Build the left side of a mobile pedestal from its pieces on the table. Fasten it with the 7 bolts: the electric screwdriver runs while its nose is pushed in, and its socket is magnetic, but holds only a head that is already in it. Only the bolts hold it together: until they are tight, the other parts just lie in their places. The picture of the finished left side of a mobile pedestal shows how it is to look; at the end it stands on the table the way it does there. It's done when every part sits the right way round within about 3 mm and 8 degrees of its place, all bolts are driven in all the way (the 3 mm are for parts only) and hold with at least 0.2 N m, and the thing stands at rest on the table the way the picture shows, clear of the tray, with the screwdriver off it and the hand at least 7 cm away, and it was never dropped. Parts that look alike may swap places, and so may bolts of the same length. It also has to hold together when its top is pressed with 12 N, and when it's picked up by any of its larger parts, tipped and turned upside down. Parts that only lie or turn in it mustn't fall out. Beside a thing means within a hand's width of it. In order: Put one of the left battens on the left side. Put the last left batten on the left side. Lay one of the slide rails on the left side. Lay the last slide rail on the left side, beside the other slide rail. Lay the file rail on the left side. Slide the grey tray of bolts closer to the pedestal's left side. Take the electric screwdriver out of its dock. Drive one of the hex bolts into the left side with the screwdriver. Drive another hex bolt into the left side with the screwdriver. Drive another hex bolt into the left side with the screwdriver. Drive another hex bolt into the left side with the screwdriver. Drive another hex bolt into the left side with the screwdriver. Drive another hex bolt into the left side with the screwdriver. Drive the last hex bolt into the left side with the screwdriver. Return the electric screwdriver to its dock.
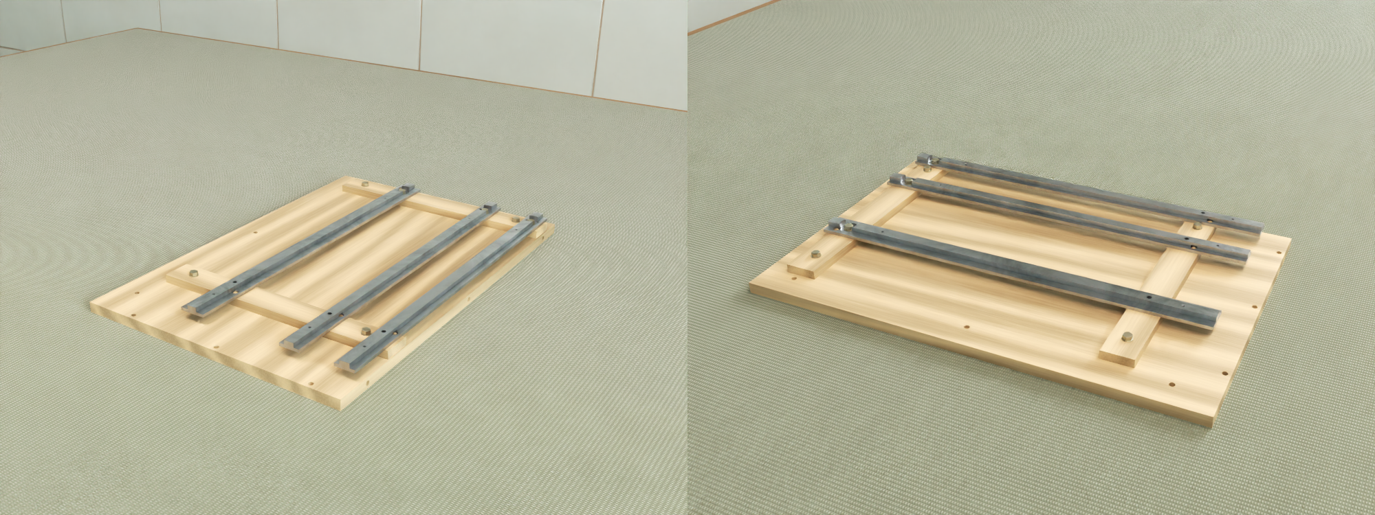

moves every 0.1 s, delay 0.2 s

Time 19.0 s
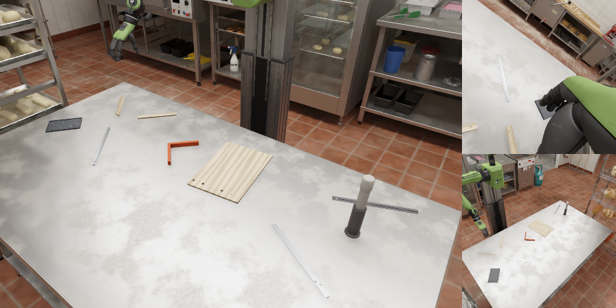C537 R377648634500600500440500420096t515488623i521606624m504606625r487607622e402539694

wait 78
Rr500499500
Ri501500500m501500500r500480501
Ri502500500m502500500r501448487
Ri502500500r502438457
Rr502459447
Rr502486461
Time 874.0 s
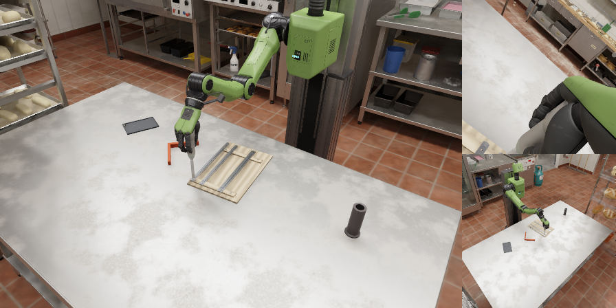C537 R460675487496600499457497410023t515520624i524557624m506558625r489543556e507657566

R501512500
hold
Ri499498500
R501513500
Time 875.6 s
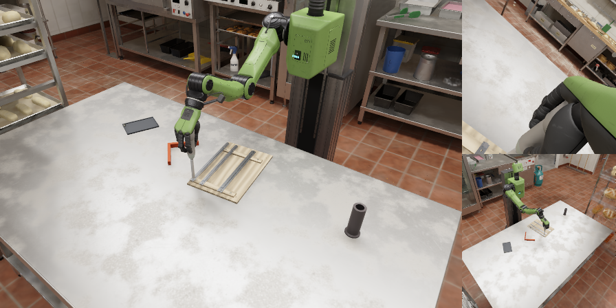C537 R460675486496600498457497410023t515520624i523557625m506558625r489543556e507657566

hold
hold
hold
R500515500
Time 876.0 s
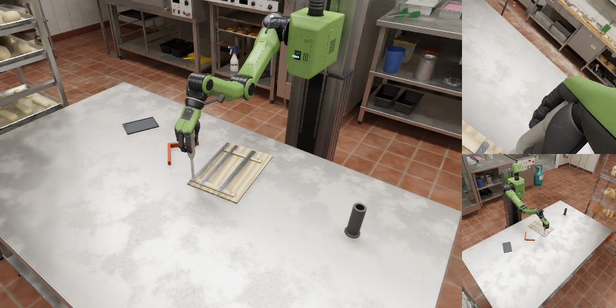C537 R460675487496600498457497410023t515520624i523557625m506558625r489543556e507657566

hold
R501515500m500497499
hold
hold
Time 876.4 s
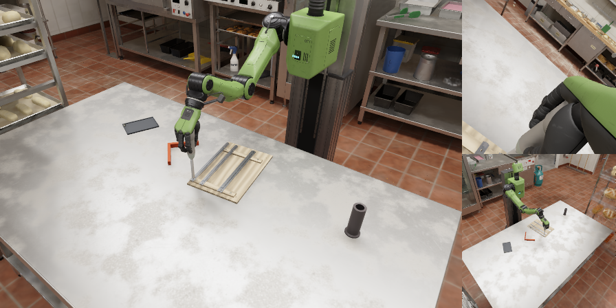C537 R460675487496600498457497410023t515520624i523557625m506558625r489543556e507657566

hold
hold
hold
hold
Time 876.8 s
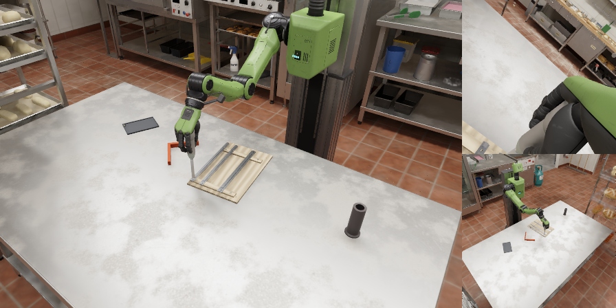C537 R460675487496600498457497410023t515520624i523557625m506558625r489543556e507657566

hold
hold
hold
hold
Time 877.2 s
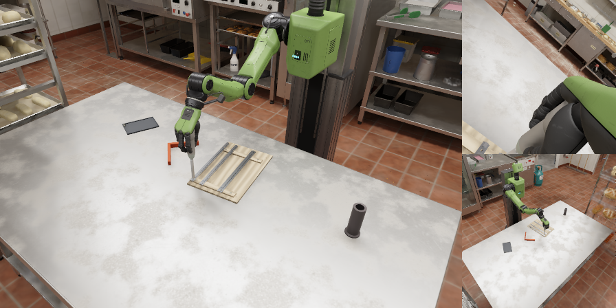C537 R460675487496600498457497410023t515520624i523557625m506558625r489543556e507657566

hold
hold
hold
hold
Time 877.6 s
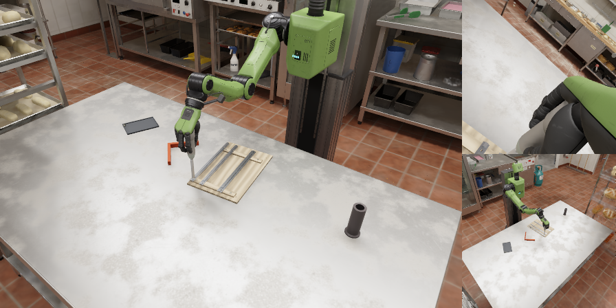C537 R460675487496600498457497410023t515520624i523557625m506558625r489543556e507657566

Rt500509499i500497499m500497498
Rt501515497i499494498m500494497
Rt501520495i499492497m500492496
R501512500t501520495
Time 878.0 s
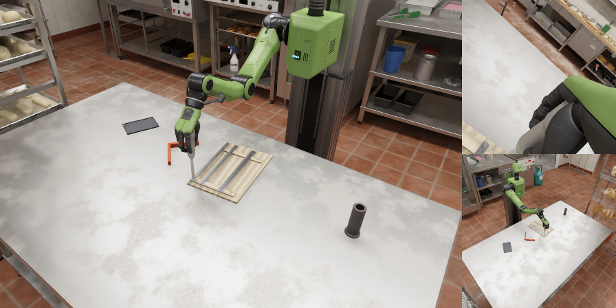C537 R460675487496600498457497410023t515520624i524557625m506558625r489543556e507657566

R501510500r501500500
R501506500m499492496
R501503500
R501500500i498492497
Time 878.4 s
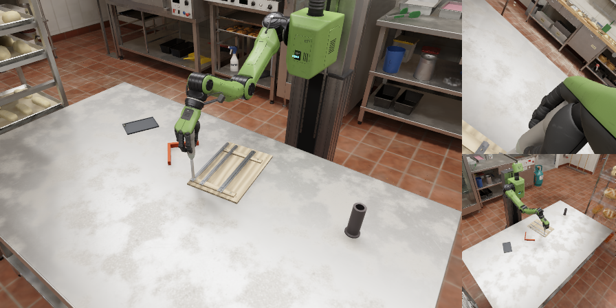C537 R460675487496600499457497410021t516521624i524557625m506557625r490543556e507657566

R501498500r500500499
R501498500
R501497499
R501495499
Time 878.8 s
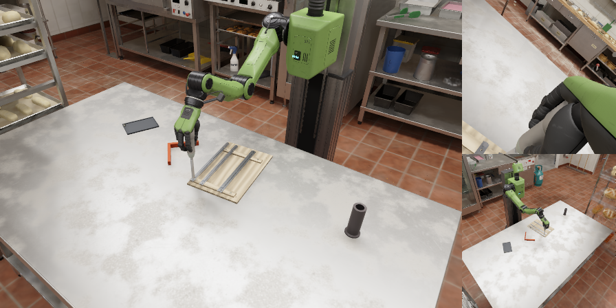C537 R460674487497600499457498410021t516521624i524557625m506558625r490543556e507656565

R501494500
R501493501
R501492501
R500490500
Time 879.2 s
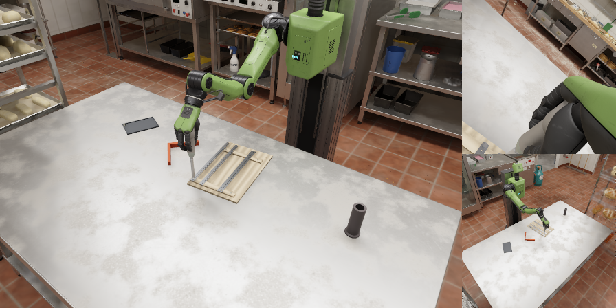C537 R461673487497600499457498410021t516521624i524557625m506558625r490543556e506656565

R500490500
R500492500
R501494500
hold
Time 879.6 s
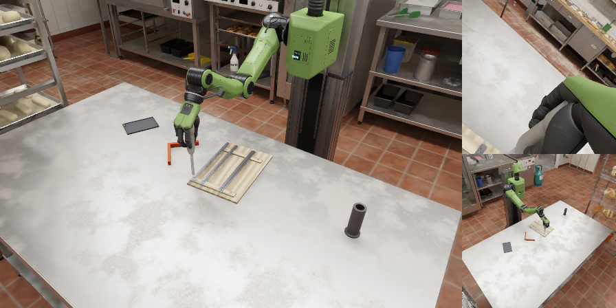C537 R461670487497600499457498410021t516521624i524557625m506557625r490543556e506654564

hold
hold
Rt500519496
hold
hold
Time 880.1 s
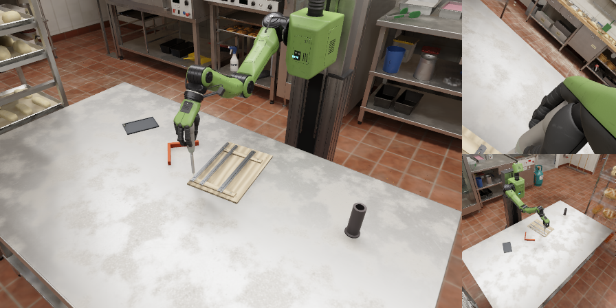C537 R461669487497600499457498410021t516521624i524557625m506557625r490543556e506654564

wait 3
R500498501
hold
hold
R500499500
hold
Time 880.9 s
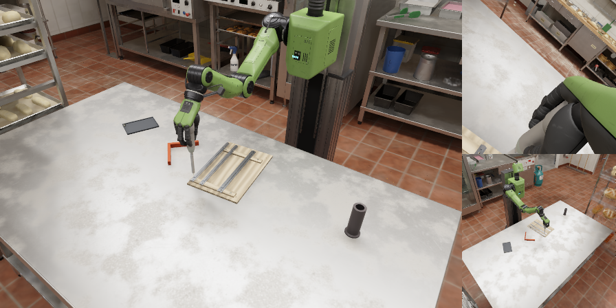C537 R461669487497600499457498410021t516521624i524557625m506557625r490543556e506654564

hold
hold
hold
hold
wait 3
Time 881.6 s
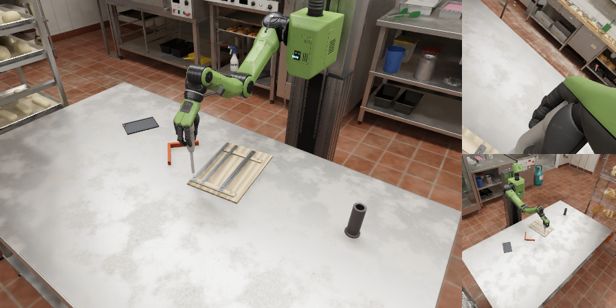C537 R460669487497600499457498410021t516521624i524557625m506557625r490543556e506654564

hold
hold
Rt499519495
hold
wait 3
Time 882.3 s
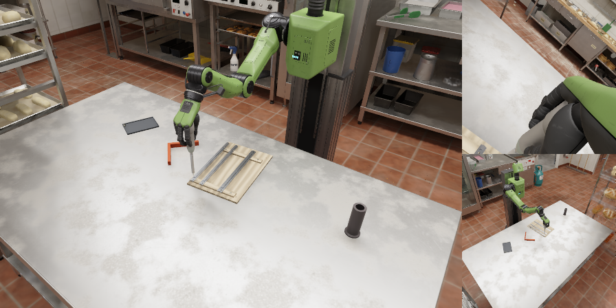C537 R460669487497600499457498410021t515521624i524557625m506557625r490543556e506654564

Rt500519496
hold
hold
hold
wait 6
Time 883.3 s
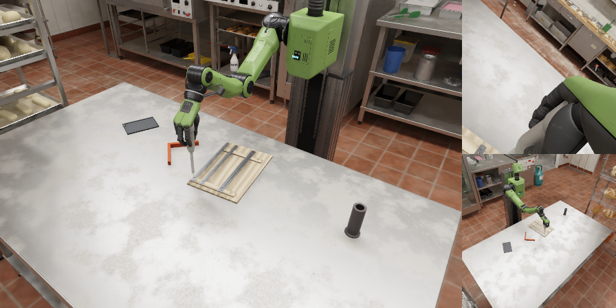C537 R461669487497600499457498410021t515521624i524557625m506557625r490543556e506654564

hold
Ri498491496
Rm500492496
hold
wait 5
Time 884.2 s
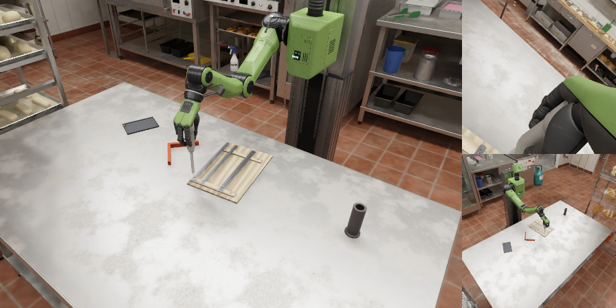C537 R461669487497600499457498410021t515521624i523557625m506557625r490543556e506654564

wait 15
Ri498492497
hold
hold
Ri499491497
Rt499519495
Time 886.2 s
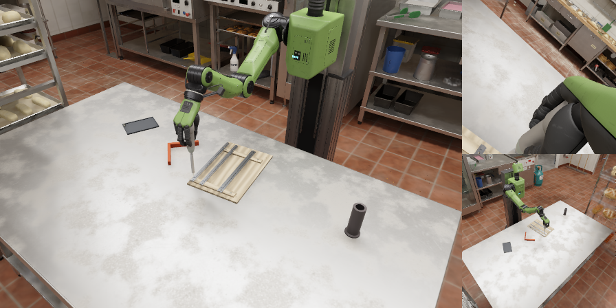C537 R461669487497600499457498410021t515521624i523557625m506557625r490543556e506654564

hold
hold
hold
hold
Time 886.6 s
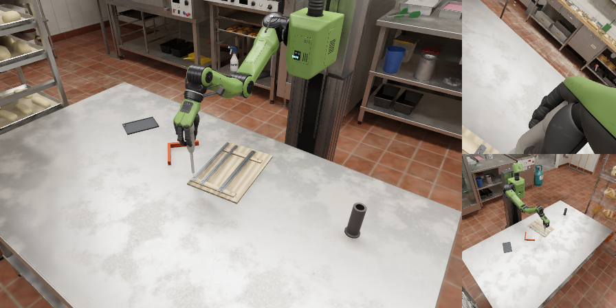C537 R461669487497600499457498410021t515521624i524557625m506557625r490543556e506654564

hold
hold
hold
hold
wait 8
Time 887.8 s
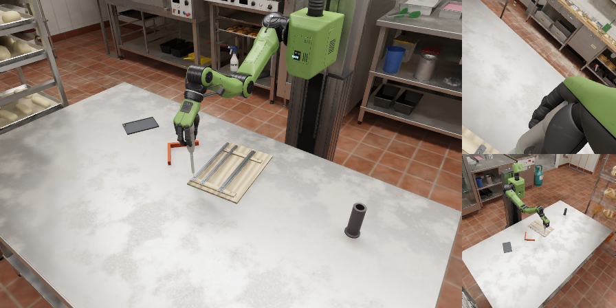C537 R461669487497600499457498410021t515521624i524557625m506557625r490543556e506654564

hold
Rt500519496
hold
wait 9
Ri498491496
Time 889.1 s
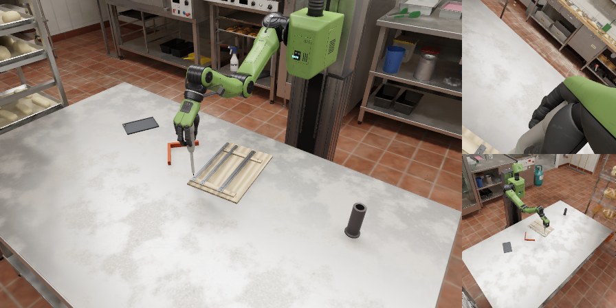C537 R461669487497600499457498410021t515520624i524557625m506557625r490543556e506654564

hold
hold
hold
hold
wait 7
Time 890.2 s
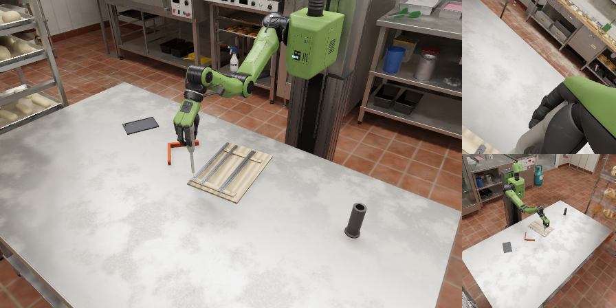C537 R461669487497600499457498410021t515520624i524557625m506557625r490543556e506654564

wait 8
R500500500
R500502499
R500502499
hold
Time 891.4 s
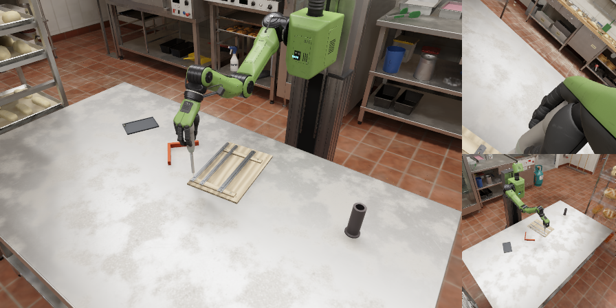C537 R460669487497600499457498410021t515520624i524557625m506557625r490543556e506654564

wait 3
Rt501520495
hold
hold
R500499500
Rt500519496
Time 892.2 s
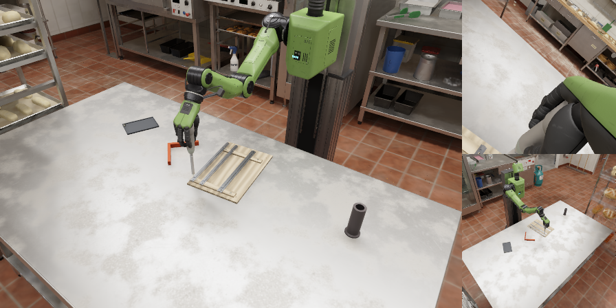C537 R460670486497600499457498410021t515521624i524557625m506557625r490543556e506654564

hold
R500501500499501500500
R500504501
R500505501500501499500
R499503501500501499500
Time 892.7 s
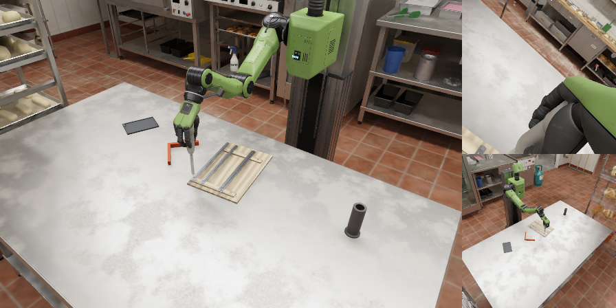C537 R460670486497600498456497410021t515520624i524557625m506557625r490543556e506655565

R499502501
R500502501499501500500
R500502501
R500501500
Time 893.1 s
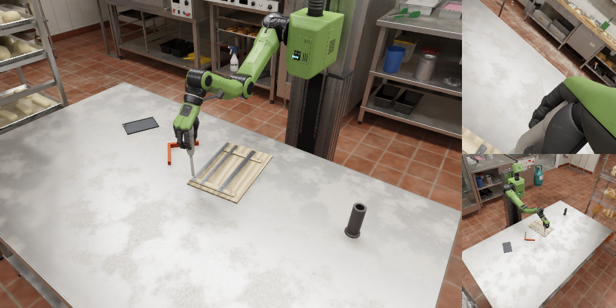C537 R460672486498600498455498411021t515520624i524557625m506557625r490543556e506656565

R500501500
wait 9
R500501500
R500501501
R500501502
R500501502
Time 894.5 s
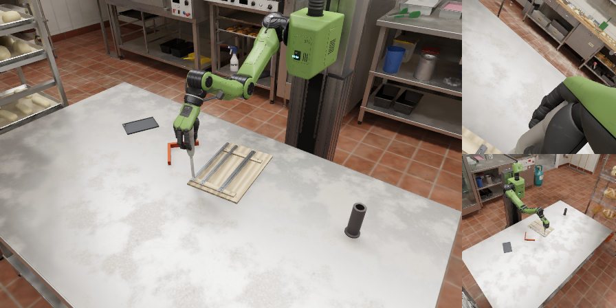C537 R460673487498600498454497411021t515520624i524557625m506557625r490543556e506656565

R500501502
R500501503
hold
hold
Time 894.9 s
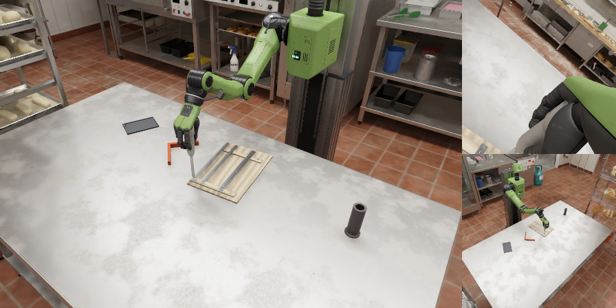C537 R460673487497600497454496411021t515521624i524557625m506558625r490543556e507657566

hold
R499501500
R498499499500501500500
R498498499
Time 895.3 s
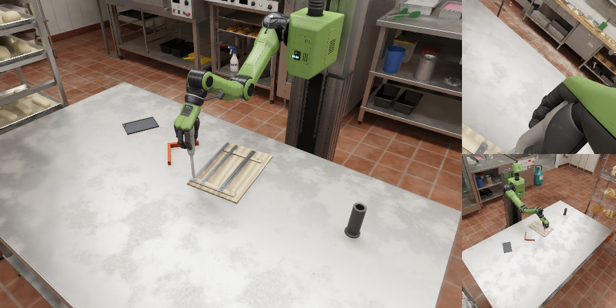C537 R460673488498600498454497411021t515521624i524557625m506558625r490543556e507657566

R499499499
hold
hold
hold
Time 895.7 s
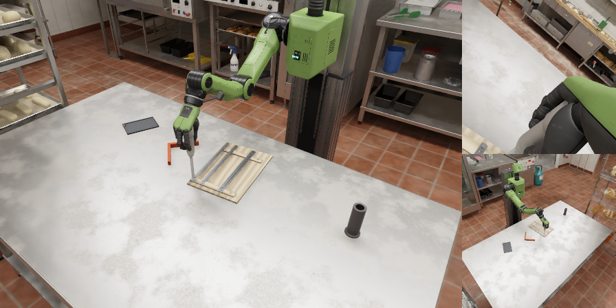C537 R460674487498600498454497412021t515521624i524557625m506558625r490543556e506657566

hold
R500498500
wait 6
R499498501
hold
R499499501
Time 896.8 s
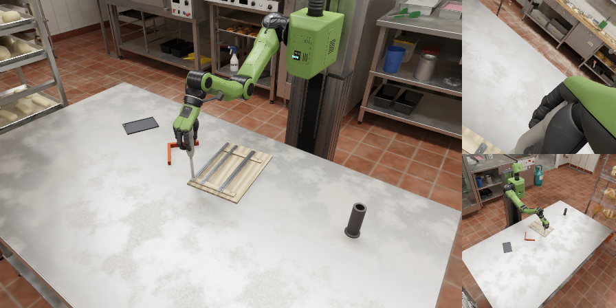C537 R460674487498600498454497412021t515521624i524557625m506558625r490543556e506657566

R499499501
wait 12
R500499500
hold
R501499499
hold
hold
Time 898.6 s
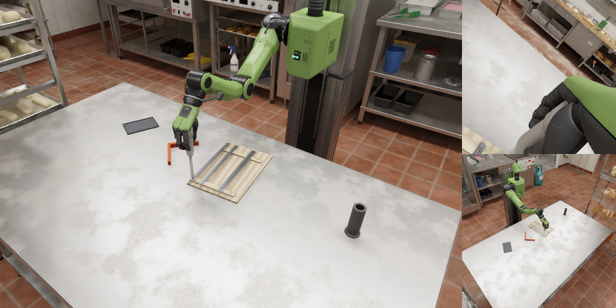C537 R459674487498600498453497412021t515521624i524557625m506558625r490543556e506657566

R501498500
hold
hold
hold
hold
R501499500500500500500
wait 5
R501500500
R501501500
R501501500
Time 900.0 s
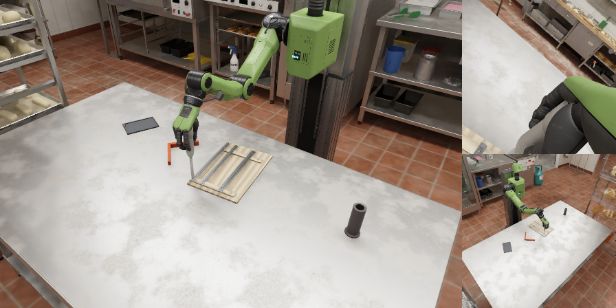C537 R459674487498600498454497411021t515521624i524557625m506558625r490543556e506657566

R501501500
R501502500
R501502500
R501502500t500520495
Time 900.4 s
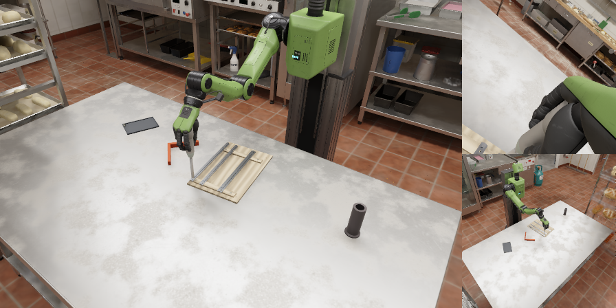C537 R460674487498600498454497411021t515521624i524557625m506557625r490543556e506657566

R501503500
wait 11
Rt500518496i498492497m500493497
Rt500514497i498494498m500494497
R500504500t500512498i499495499m500495498
R500505500t499511498i499496499m500496498
R501506500t499510498
R501507500t499509499m500497499
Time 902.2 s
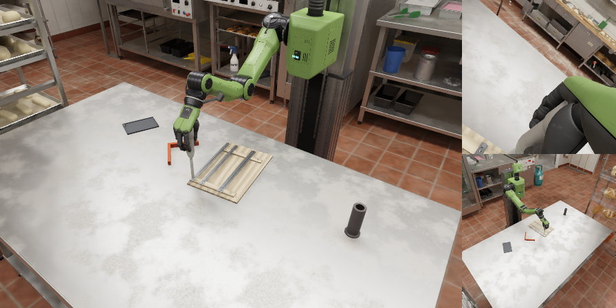C537 R460675487498600497454497411022t515520624i523557625m506558625r490543556e506657566

R500508500i499497499
R500509500t500508499
R500509500i500497499
R500509500
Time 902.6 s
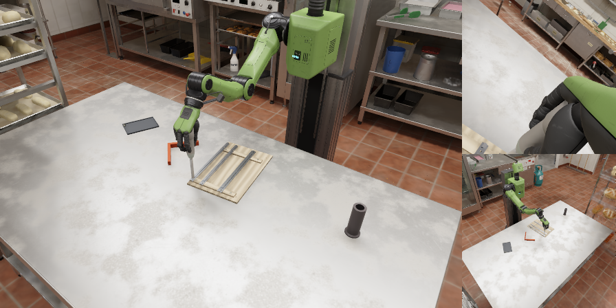C537 R460675487497600497454496411023t515520624i523557625m506558625r490543556e507658566

Rr500500501
R499508500
Rt500508499m500498499
hold
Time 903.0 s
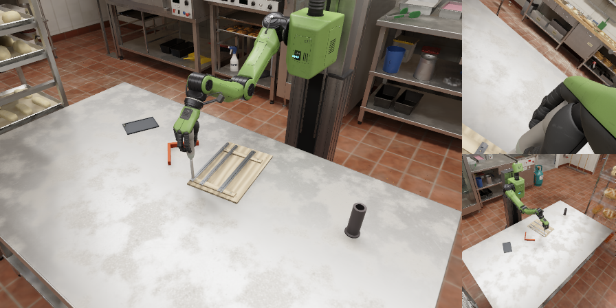C537 R460676487497600497454496411023t515520624i523557625m506558625r489543556e507658566

R500508500
Ri499498499
hold
R501508500
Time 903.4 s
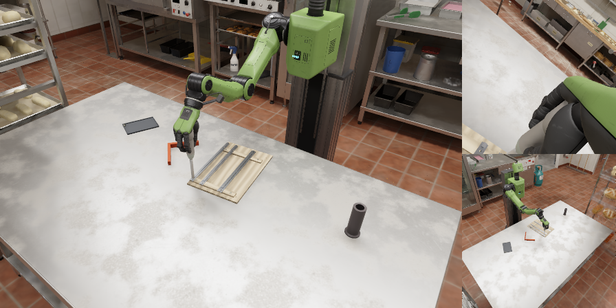C537 R459676487497600497454496411023t515519624i523557625m506558625r489543557e507658566

hold
Rt500507499
Rm500497499
R501508500
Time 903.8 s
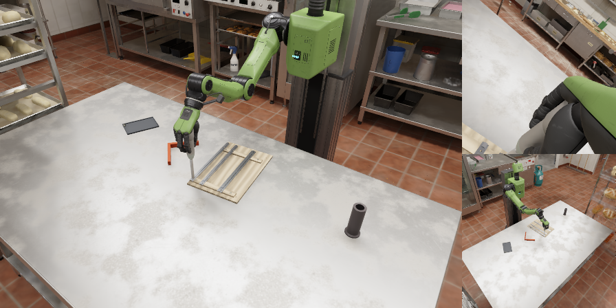C537 R460676487497600497454496411023t515520624i523557625m506558625r489543557e507658566

R500508500
R500508500
hold
R500508500
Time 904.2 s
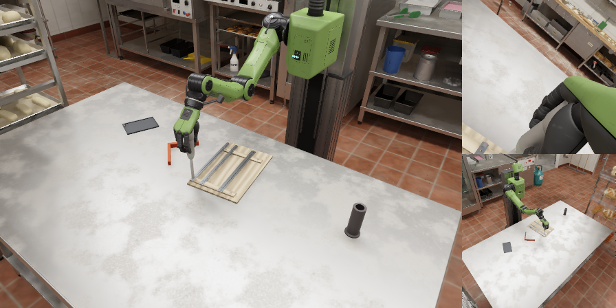C537 R460676487497600497454496411023t515519624i523557625m507558625r489543557e507658567

hold
hold
R500508500
hold
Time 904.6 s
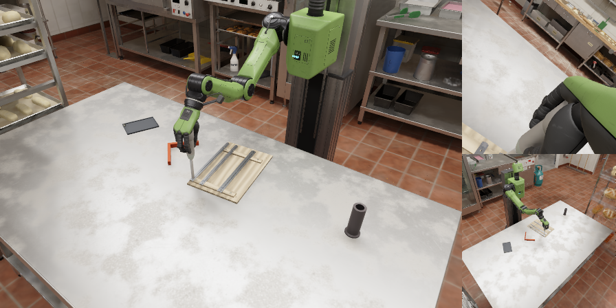C537 R460676487497600497454496411023t515519624i523557625m507558625r489543557e507658567

hold
R500508500
hold
R500508500
